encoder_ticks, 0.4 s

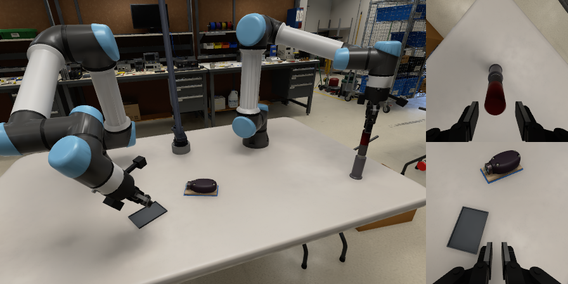R joints -1 20 98 94 66 -138, 555 -199 137, -38 41 -83, 74 67 0, 12. L joints -43 3 104 107 89 1, 516 662 237, 2 0 -100, 70 -71 1, 48. Camera 1144 -149 581, -87 25 -43, 30 95 -4
2033,2275,3164,3112,2801,473,12,1556,2079,3228,3264,3065,2062,48

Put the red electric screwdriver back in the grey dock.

2034,2275,3164,3112,2802,474,12,1554,2071,3197,3222,3064,2060,48
